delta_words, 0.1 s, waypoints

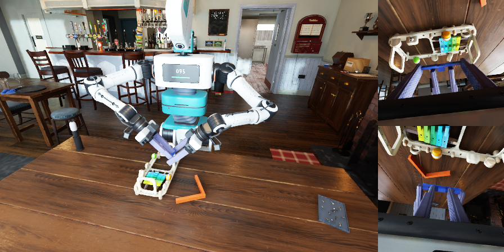R -82 482 684, 69 71 -13, 18 0 98, 32. L -68 490 682, -70 70 13, -19 0 -98, 97. Base. Camera 644, 0 45 89, 100 -1 0

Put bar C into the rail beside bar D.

R up 1 tipaway 0 close 32 L close 10 B500500500
